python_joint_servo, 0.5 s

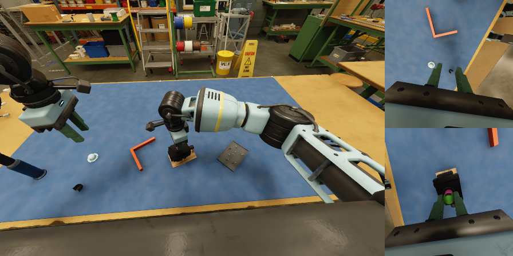R joints 99 6 -85 84 -105 92 -34, 476 34 880, -1 0 -100, 94 35 0, 24. L joints 109 62 -70 116 -85 105 -28, 432 308 1041, 0 0 -100, -99 -13 0, 33. Torso joints 435. Base. Head -4 50. Camera 175 -6 1341, 64 -5 -77, -7 -100 0
right.servo_j([1.720, 0.113, -1.480, 1.470, -1.830, 1.600, -0.587])
right.gripper.move(0.024)
left.servo_j([1.901, 1.081, -1.219, 2.028, -1.478, 1.836, -0.493])
left.gripper.move(0.033)
torso.move(0.435)
base.move(0.000, 0.000, 0.000)
head.move(-0.071, 0.872)

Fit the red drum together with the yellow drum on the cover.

right.servo_j([1.711, 0.112, -1.488, 1.464, -1.839, 1.589, -0.590])
right.gripper.move(0.001)
